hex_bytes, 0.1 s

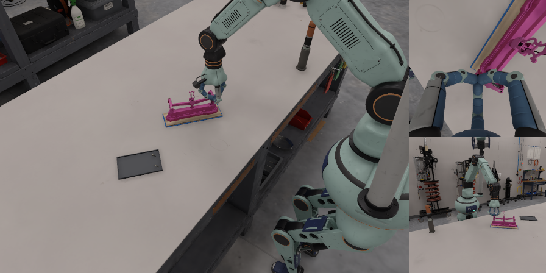R 33 754 905, 3 100 -6, -28 6 96, 0, tips 0 -9 131, 7 4 130, -6 3 130. Base. Camera 836, 0 73 69, 100 1 0

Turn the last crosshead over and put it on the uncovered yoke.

800800800800800800FFF800800800800800800800800800800800800
